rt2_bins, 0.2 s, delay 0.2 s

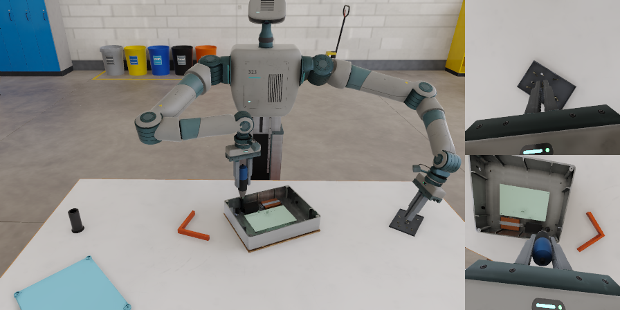R 419 -97 161, 0 0 -100, 40 -92 1, 37. L 469 566 39, 2 -33 -94, -100 -5 0, 7. Base. Camera 1604 -110 896, -89 -2 -46, -2 100 -1

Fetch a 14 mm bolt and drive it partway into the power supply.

0 128 128 128 128 128 128 255 128 128 128 128 128 128 238 128 128 128
